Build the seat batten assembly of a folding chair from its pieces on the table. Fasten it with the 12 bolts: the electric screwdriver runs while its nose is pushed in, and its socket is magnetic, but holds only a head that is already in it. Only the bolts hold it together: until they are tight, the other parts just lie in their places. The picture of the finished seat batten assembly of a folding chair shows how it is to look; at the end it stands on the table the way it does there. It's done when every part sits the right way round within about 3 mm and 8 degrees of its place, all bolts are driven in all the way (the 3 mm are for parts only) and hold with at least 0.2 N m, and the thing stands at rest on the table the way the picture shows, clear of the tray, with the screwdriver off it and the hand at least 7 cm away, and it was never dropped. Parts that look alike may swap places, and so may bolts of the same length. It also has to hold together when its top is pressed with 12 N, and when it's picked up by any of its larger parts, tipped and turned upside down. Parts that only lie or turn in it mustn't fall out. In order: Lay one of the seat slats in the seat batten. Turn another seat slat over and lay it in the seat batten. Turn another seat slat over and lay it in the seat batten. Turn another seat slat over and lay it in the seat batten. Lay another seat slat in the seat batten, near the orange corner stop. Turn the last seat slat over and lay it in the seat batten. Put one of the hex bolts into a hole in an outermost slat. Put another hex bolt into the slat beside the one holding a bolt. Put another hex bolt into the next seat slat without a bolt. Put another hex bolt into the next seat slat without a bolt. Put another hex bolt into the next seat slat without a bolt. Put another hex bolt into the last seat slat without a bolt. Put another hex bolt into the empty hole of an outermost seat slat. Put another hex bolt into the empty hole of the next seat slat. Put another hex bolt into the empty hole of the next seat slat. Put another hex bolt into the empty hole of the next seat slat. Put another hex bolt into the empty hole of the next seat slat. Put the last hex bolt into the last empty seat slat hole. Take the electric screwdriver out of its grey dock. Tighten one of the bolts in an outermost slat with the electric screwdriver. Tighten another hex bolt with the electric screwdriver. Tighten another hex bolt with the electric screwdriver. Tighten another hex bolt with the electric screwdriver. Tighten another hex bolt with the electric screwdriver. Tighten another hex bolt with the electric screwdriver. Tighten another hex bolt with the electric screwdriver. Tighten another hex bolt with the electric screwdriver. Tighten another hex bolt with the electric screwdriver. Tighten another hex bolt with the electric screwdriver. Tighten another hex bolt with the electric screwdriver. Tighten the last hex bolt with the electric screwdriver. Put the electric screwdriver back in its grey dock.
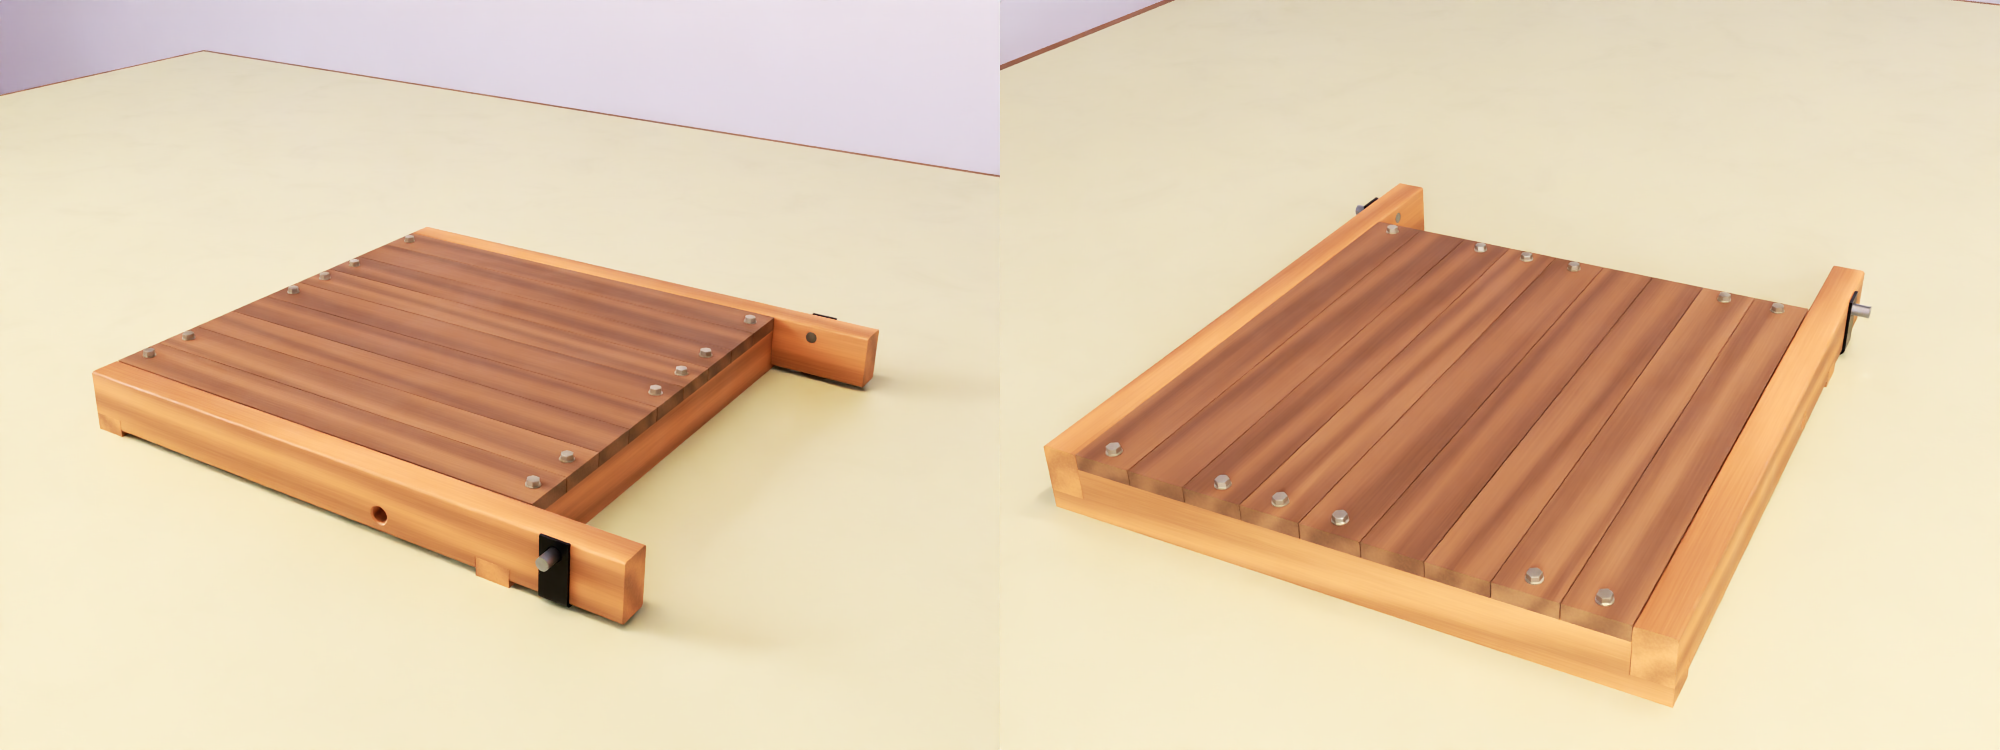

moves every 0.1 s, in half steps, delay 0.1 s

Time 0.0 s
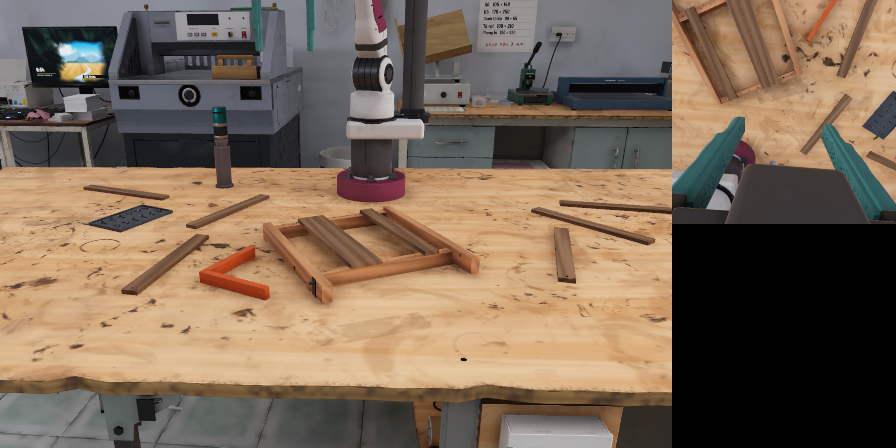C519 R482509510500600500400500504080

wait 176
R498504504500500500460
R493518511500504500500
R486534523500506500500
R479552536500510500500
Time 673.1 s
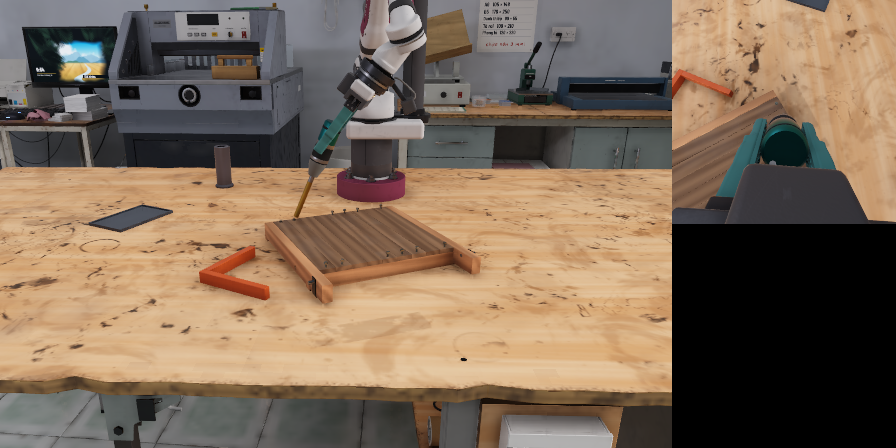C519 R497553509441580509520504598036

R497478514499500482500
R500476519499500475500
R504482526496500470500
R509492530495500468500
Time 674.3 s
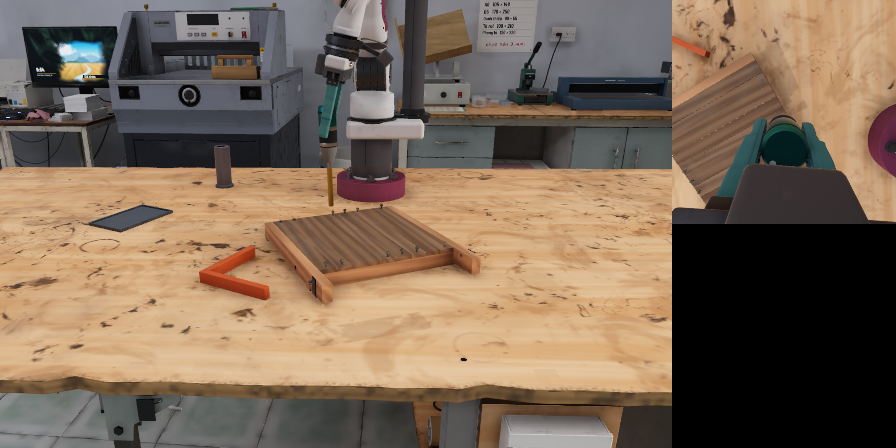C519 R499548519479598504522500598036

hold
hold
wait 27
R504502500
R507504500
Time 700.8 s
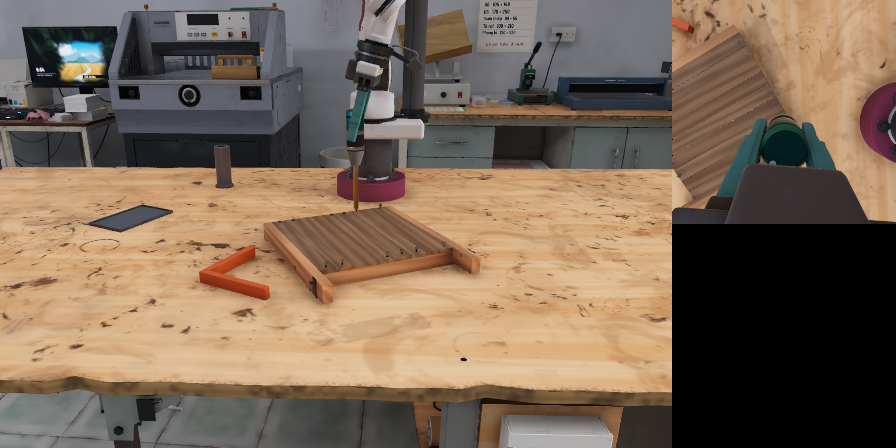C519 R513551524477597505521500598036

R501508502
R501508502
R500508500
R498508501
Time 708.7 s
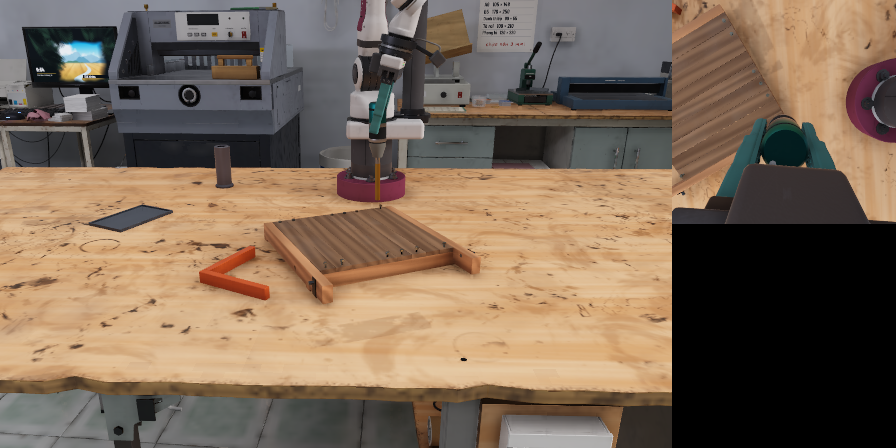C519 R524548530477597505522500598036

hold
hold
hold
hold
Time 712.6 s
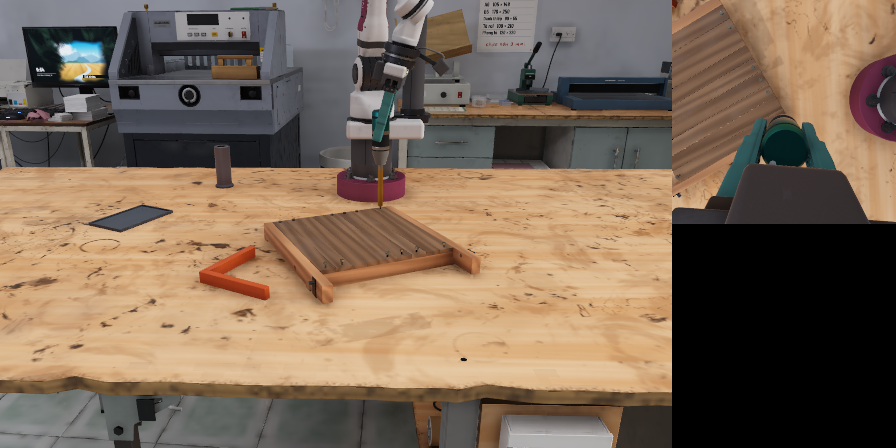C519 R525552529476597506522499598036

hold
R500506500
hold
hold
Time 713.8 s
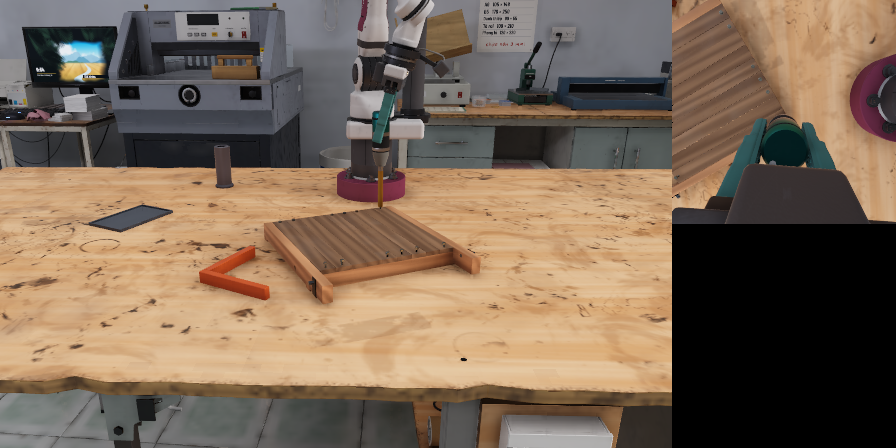C519 R526553529476597506522499598036

hold
hold
hold
R500506500
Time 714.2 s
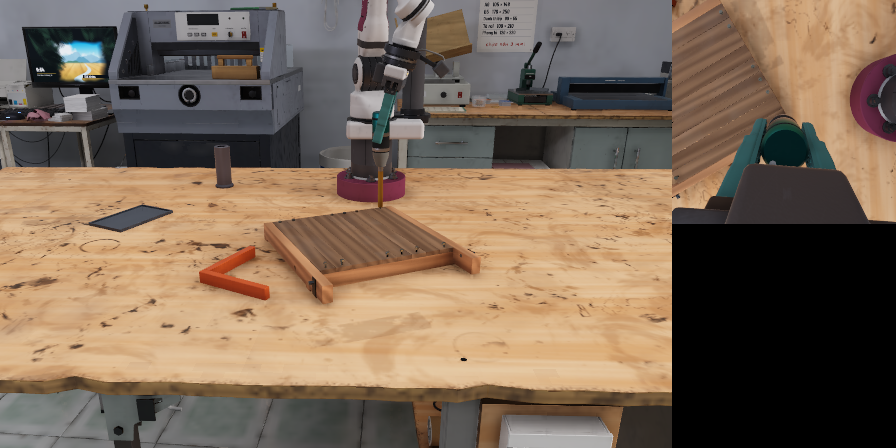C519 R526553529476597506522499598036

hold
hold
hold
hold
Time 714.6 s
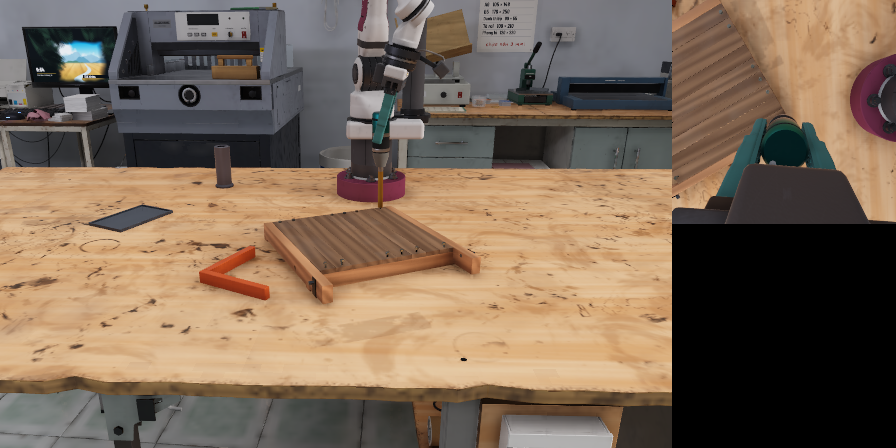C519 R526553529476597506522499598036

R500506500
hold
hold
hold
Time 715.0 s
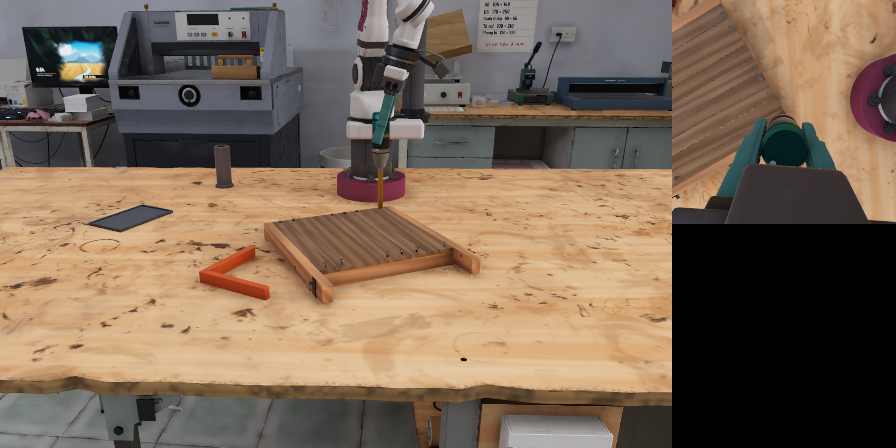C519 R526553529476597506522499598036

R500506500
hold
hold
hold
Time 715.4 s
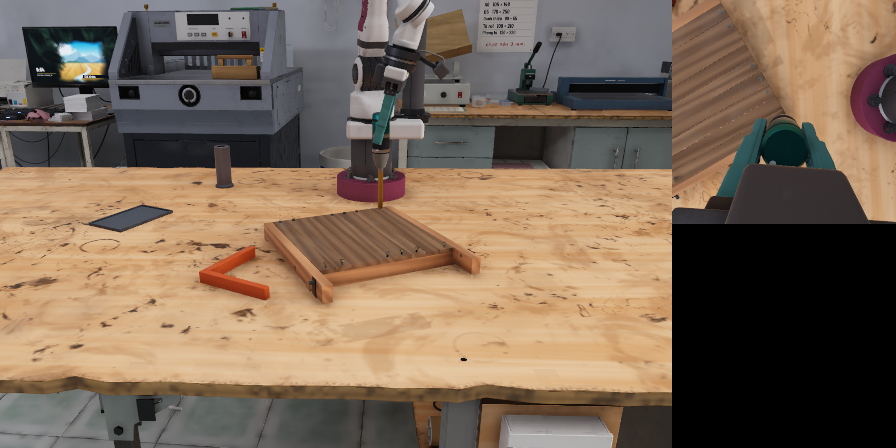C519 R526553529476597506522499598036

hold
R500506500
hold
hold
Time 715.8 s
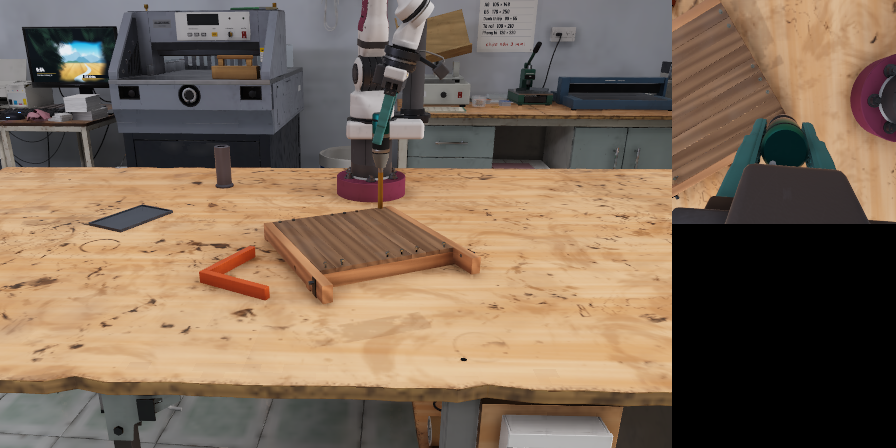C519 R526554529476597506522499598036

hold
hold
hold
hold
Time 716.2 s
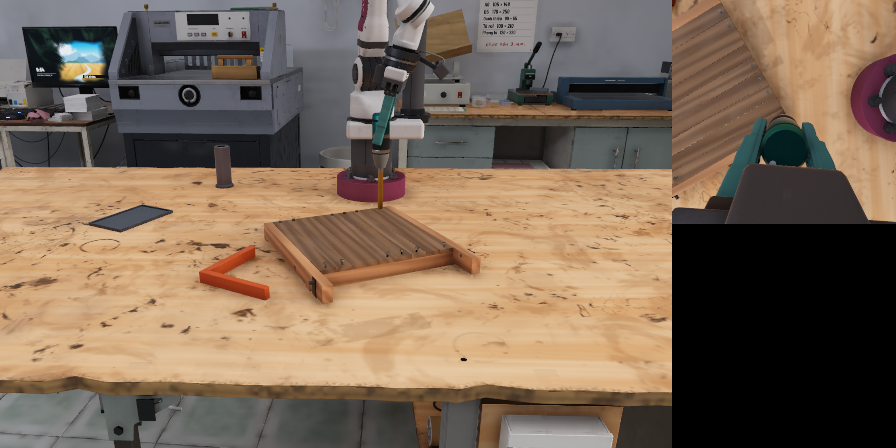C519 R526554529476597506522499598036

hold
hold
hold
hold
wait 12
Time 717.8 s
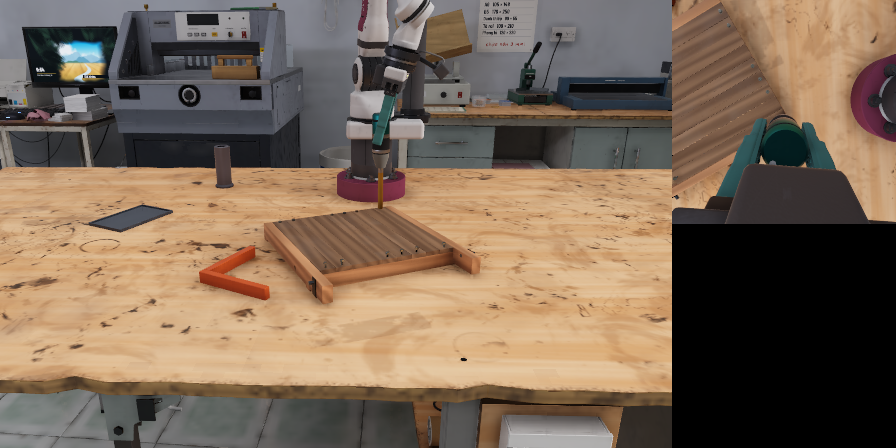C519 R526554529476597506522499598036

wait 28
R498502501499500498500
R494494501498500497500
R485494502498500489500
R473500505497500479500
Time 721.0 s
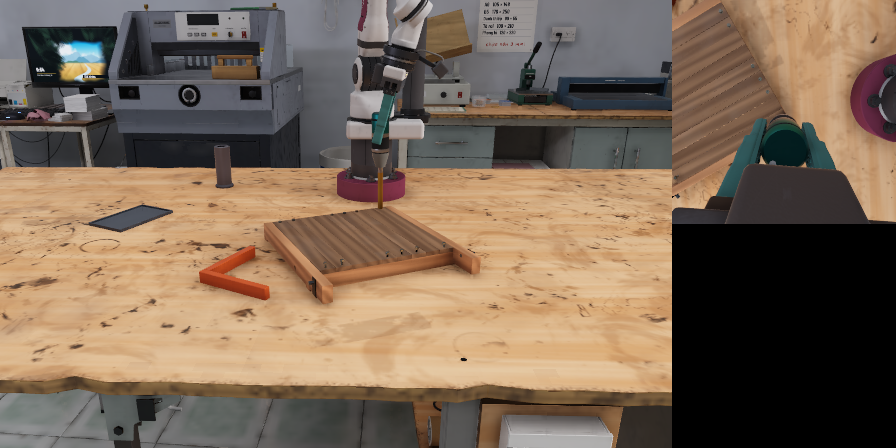C519 R525553529477597506521499598036

R466502506496502474500
R464502505497502476500
R464504505498500478500
R464506505496500477500
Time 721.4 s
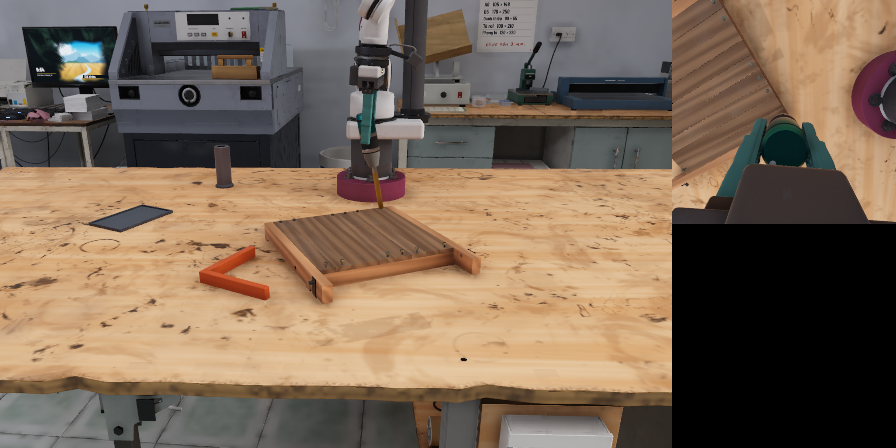C519 R519554530497600503522498598036

R465506504496500477500
R469506502497500479500
R478500502498500485500
R487488501498500492500
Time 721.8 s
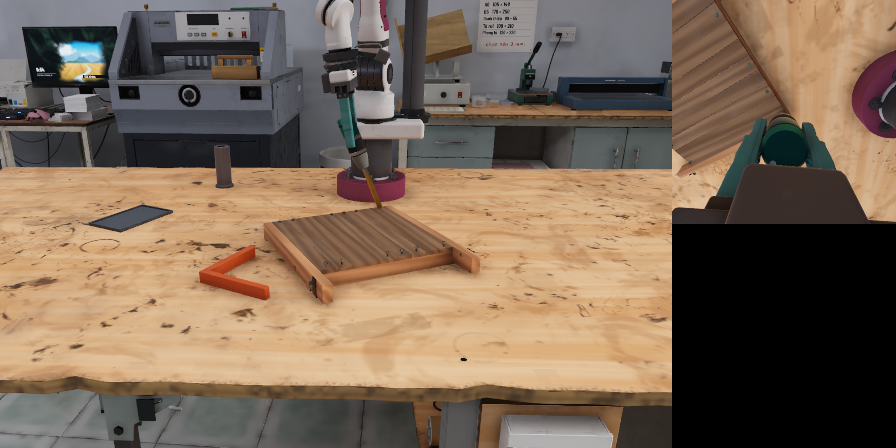C519 R512556531516599501521496598036

R501480497500500500500
R514478489501500509500
R529476471502498515500
R542474449502496520500
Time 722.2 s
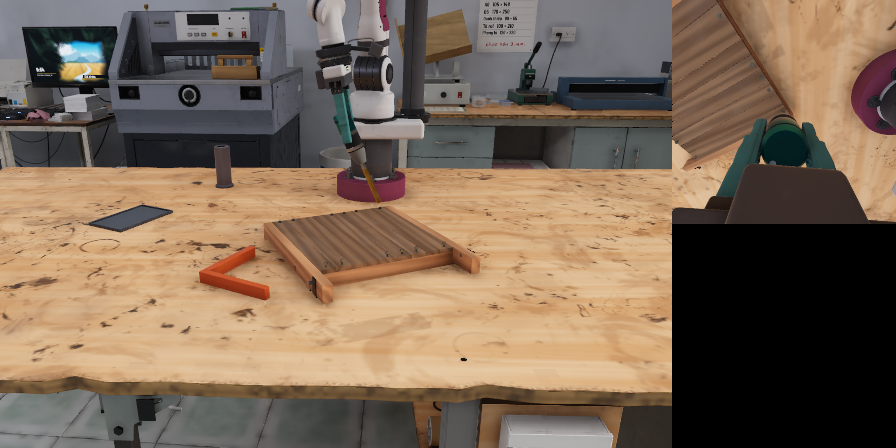C519 R512553530516599500521496598036

R550476428501496518500
R555482416499494514500
R553488410500492512500
R552490408499492514500
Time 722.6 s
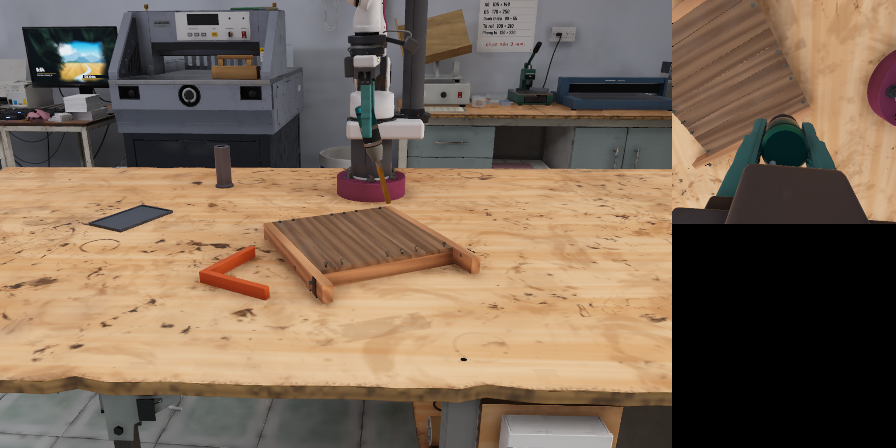C519 R521548516502600503518497598036

R554490407499492514500
R555492409498492513500
R555494409498490513500
R554494407498490515500
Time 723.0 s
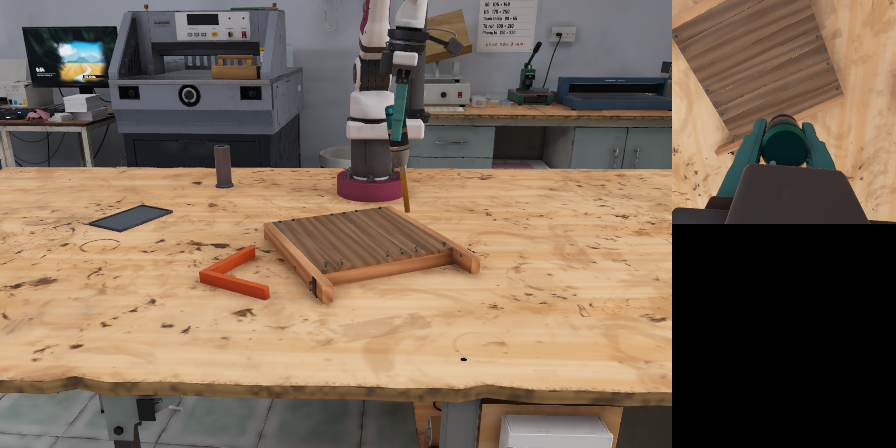C519 R533546497490599504512497599036

R553494410497492514500
R552496415497492514500
R540506434497494511500
R525520460499496505500
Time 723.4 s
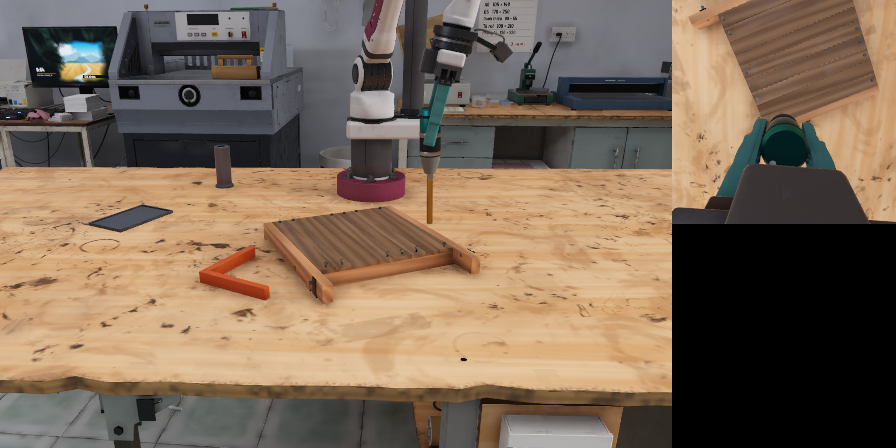C519 R544545479479598503506499600036

R510520482498498501500
hold
hold
R499498498
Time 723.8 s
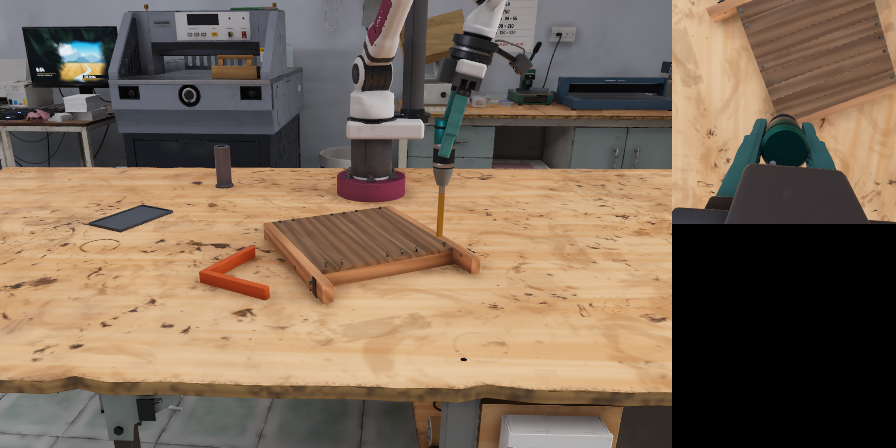C519 R547548474476597501505500600036

hold
hold
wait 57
R503500501
R505500501
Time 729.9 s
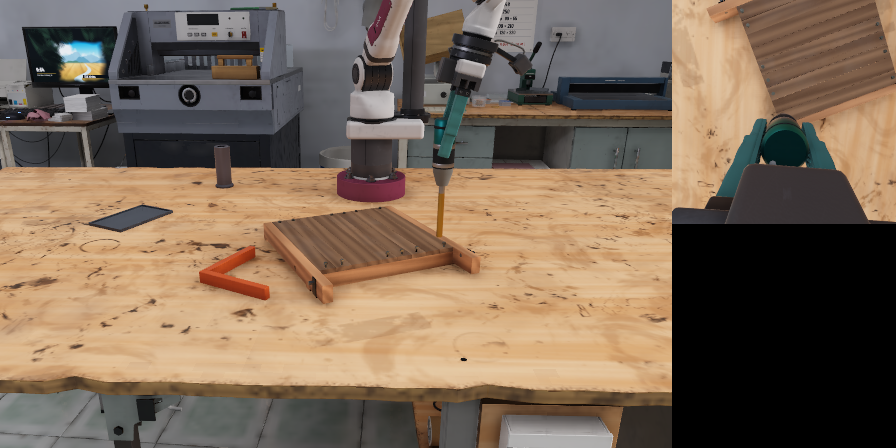C519 R547548473476597501505500600036

R510500501
R512500500
R510504501
R505506501
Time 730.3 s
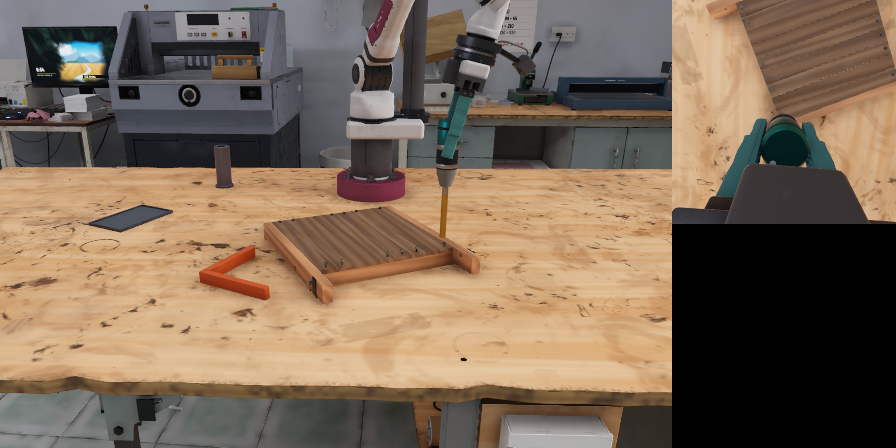C519 R549549474476597501505500600036

R500508500
R500508500
R500508500
R500506500
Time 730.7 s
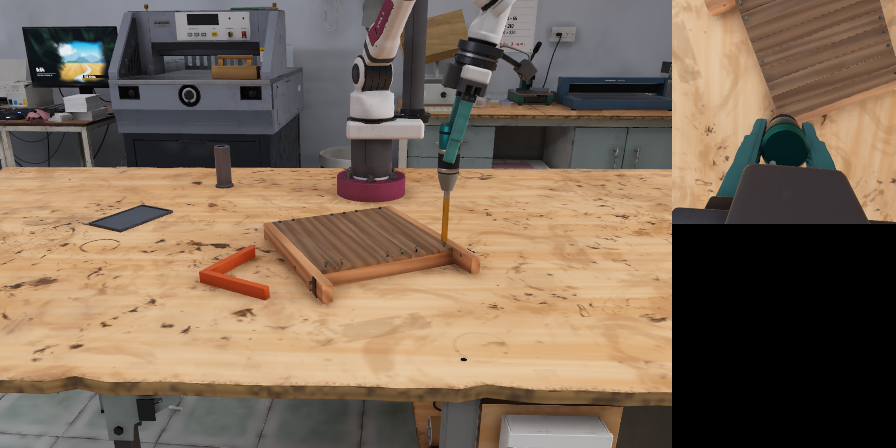C519 R549551474476597501505500600036

R500506500
R500506500
R500508500
R500508500
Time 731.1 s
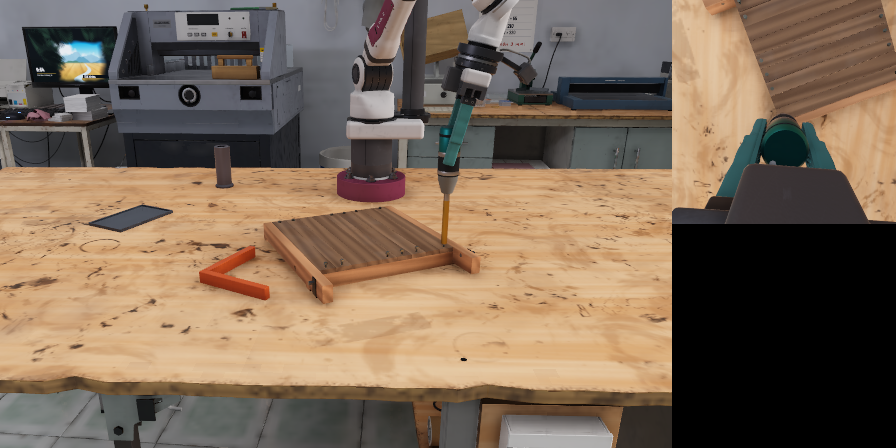C519 R549552474476597502505500600036

R500508500
R500508500
R500508500
R500508500
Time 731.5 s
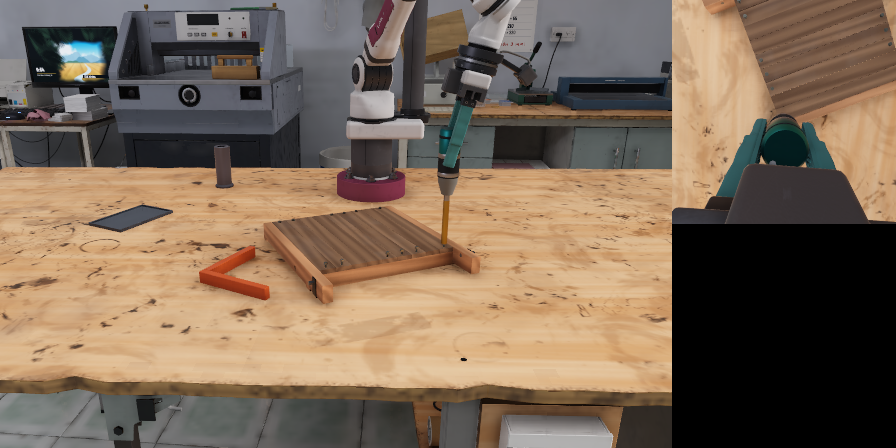C519 R549552474476597502505500600036

hold
R500508500
hold
hold
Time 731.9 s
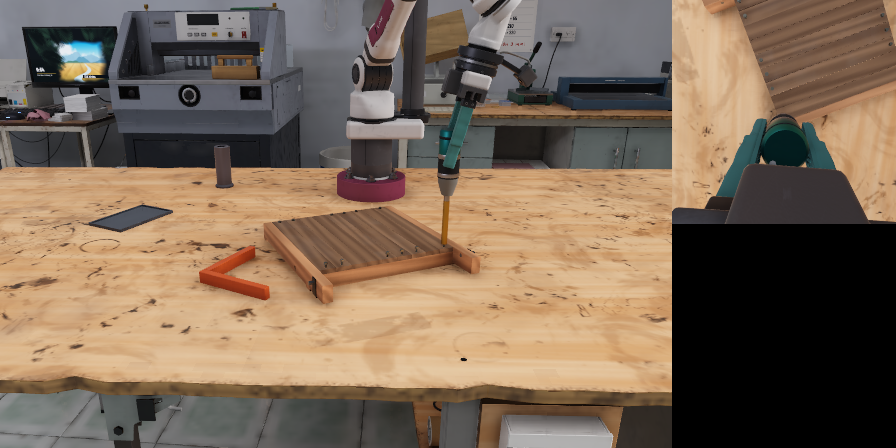C519 R549553474476597502505500600036

hold
hold
R500508500
hold
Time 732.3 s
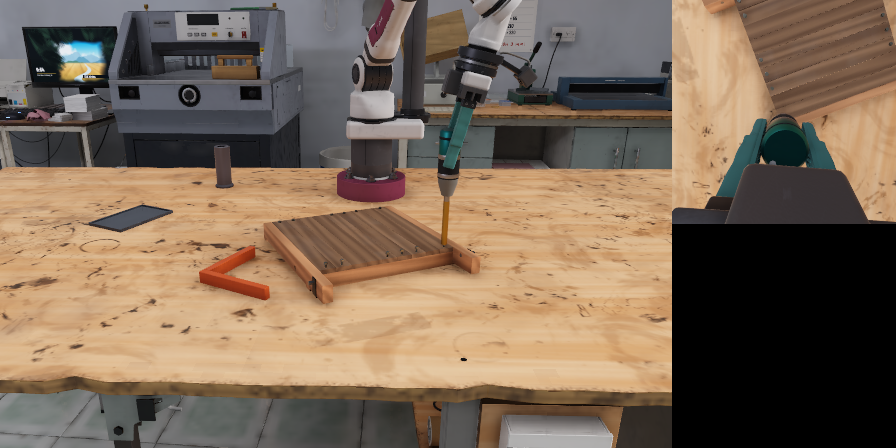C519 R549553474476597502505500600036

hold
hold
hold
R500508500
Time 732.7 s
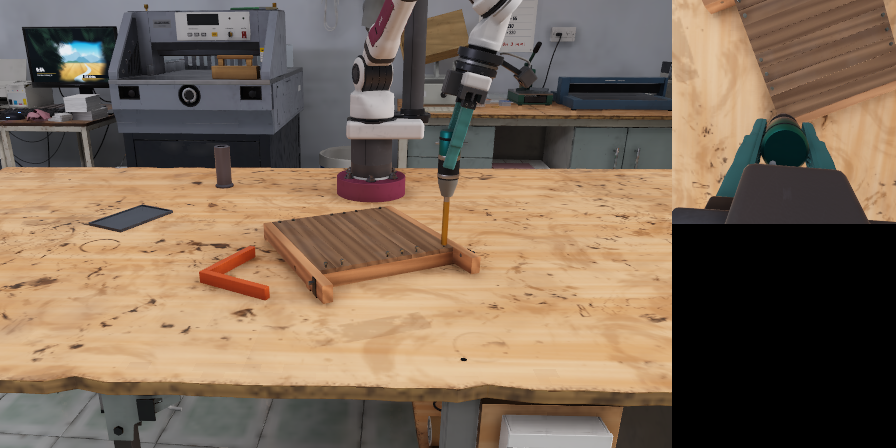C519 R549553474476597502505500600036

hold
hold
hold
hold
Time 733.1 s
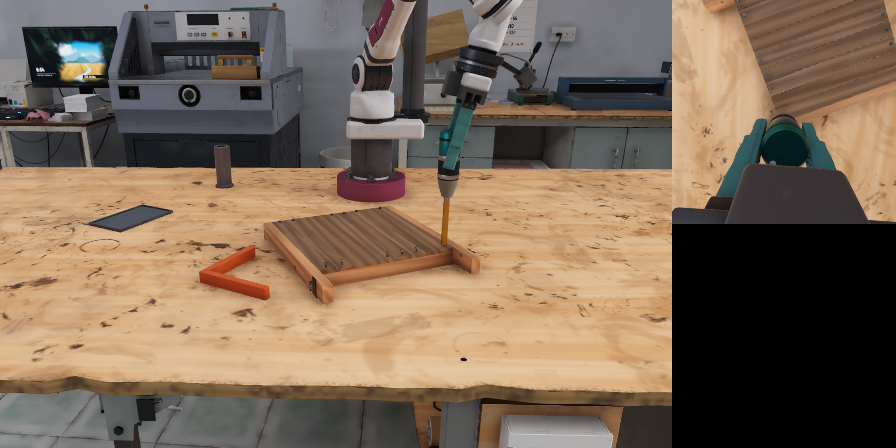C519 R549553474476597502505500600036

hold
R500508500
hold
hold
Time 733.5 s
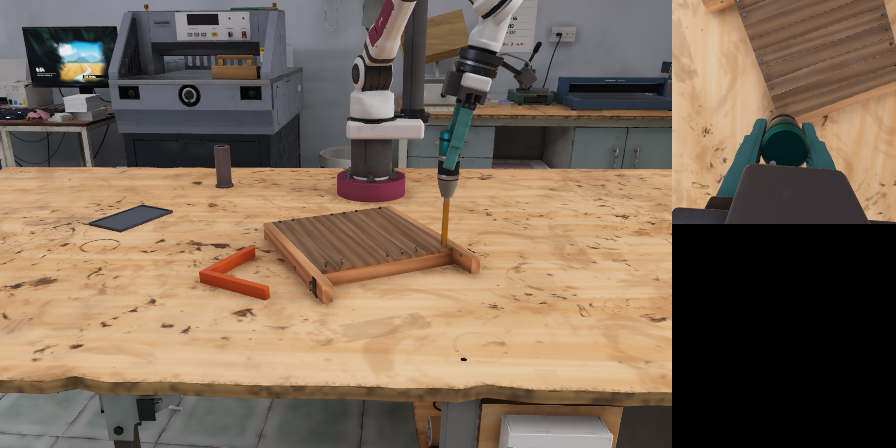C519 R549553474476597502505500600036

hold
hold
R500508500
hold
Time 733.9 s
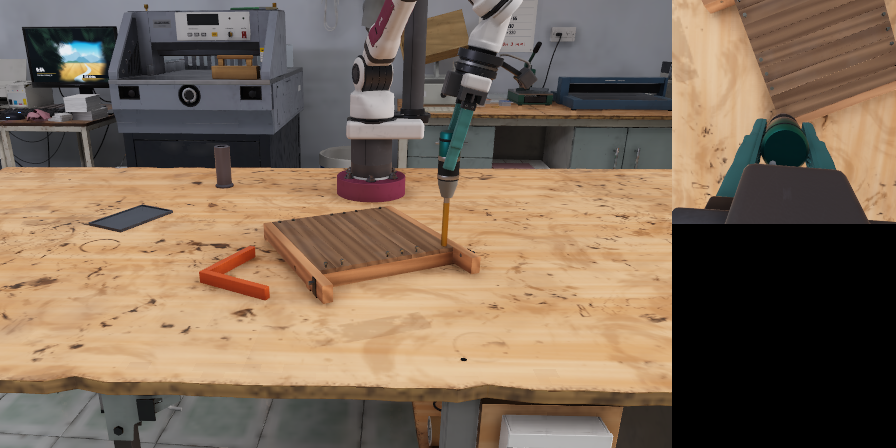C519 R549553474476597502505500600036

hold
hold
hold
R499508498
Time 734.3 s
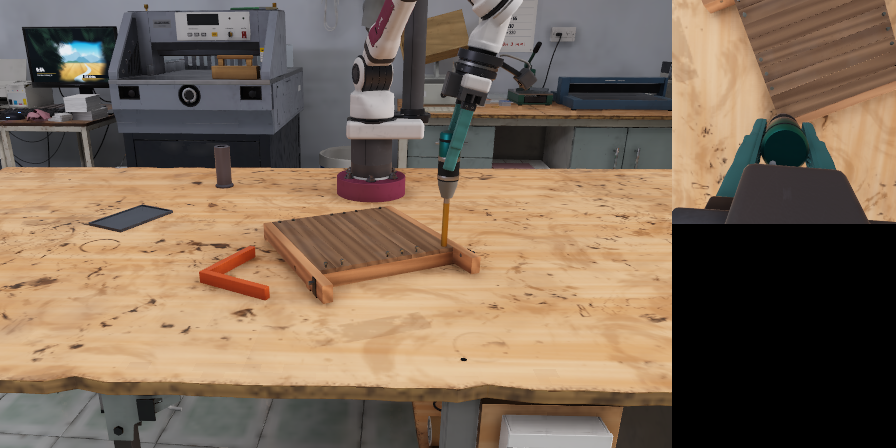C519 R549554474476597501505500600036

hold
hold
hold
hold
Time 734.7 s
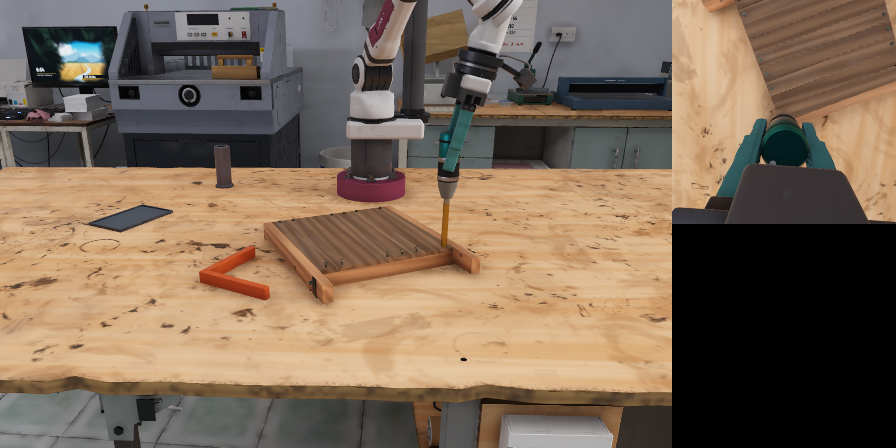C519 R549554474476597502505499600036

hold
R500506500
hold
hold
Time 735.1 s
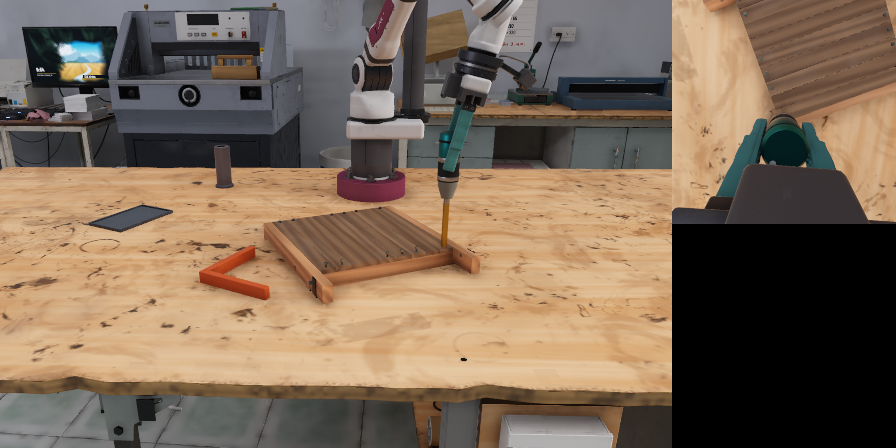C519 R549554474476597502504499600036

hold
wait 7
R495500499500500496500
R489494497501500490500
R479496492504500484500
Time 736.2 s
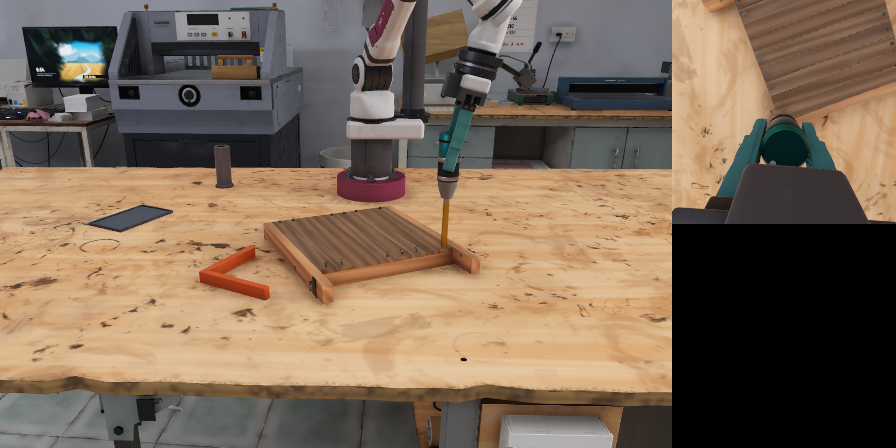C519 R549553474477597502505499600036

R471502487508500479500
R466502486509500476500
R466504486509502476500
R466506486509502476500
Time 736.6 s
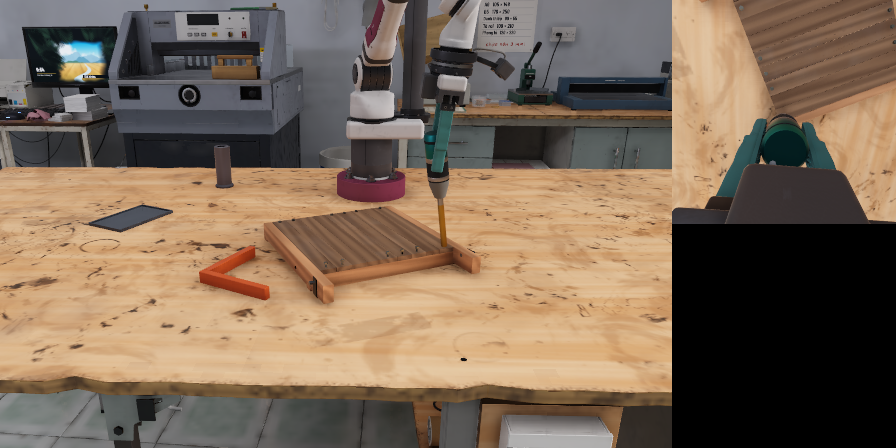C519 R544554472493599508504492600036

R468506486510500478500
R471506487508500479500
R475506489508500481500
R483498494506500487500
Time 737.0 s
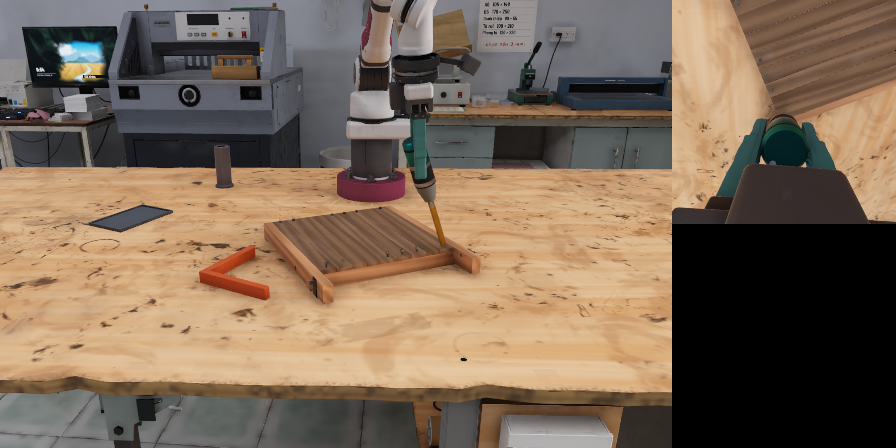C519 R537555469511598515502484599036

R491486496503500493500
R497480499499498503500
R500478500495498510500
R503476501491498520500
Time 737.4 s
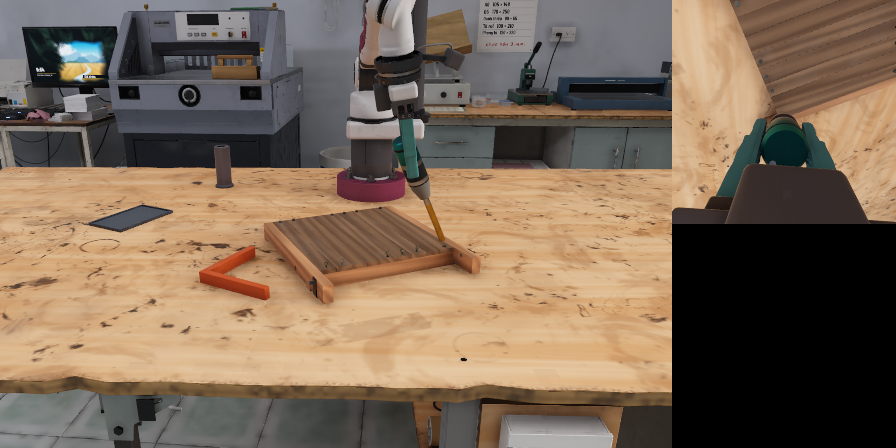C519 R535553468516597518501482598036

R501474502489498525500
R502480503489498528500
R499488503487500529500
R499494503489502528500
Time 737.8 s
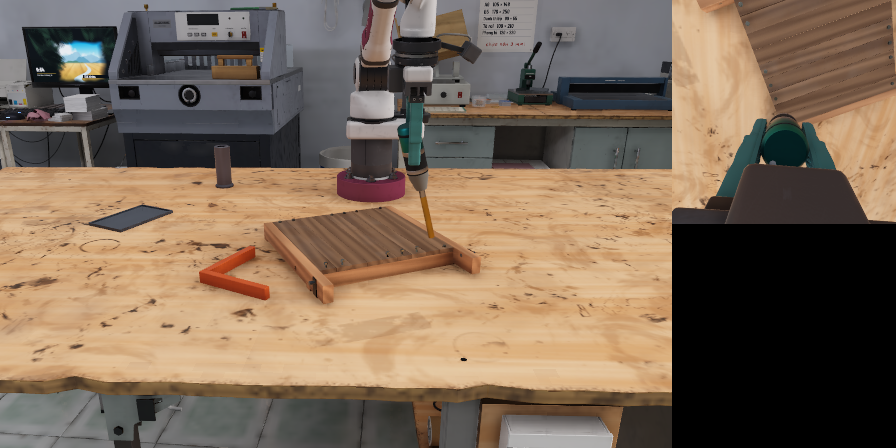C519 R535549468499599510502490599036

R499496503489502525500
R501496502491502520500
R501498502494502513500
hold
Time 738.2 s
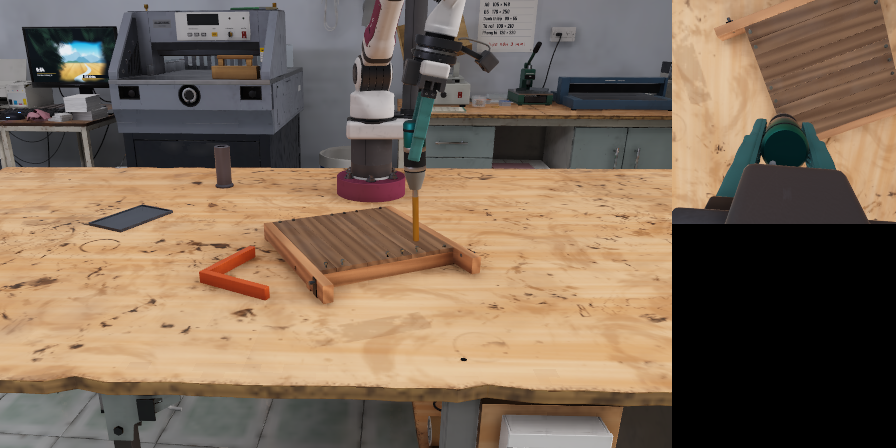C519 R535548469481598502504499600036

hold
hold
hold
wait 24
R504500500
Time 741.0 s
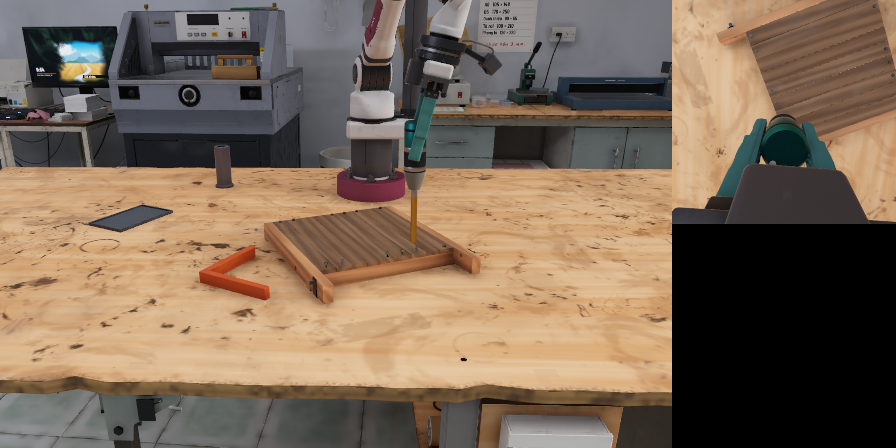C519 R535548469478598501505500600036

R509500499
R509502499
R506506499
R503508501
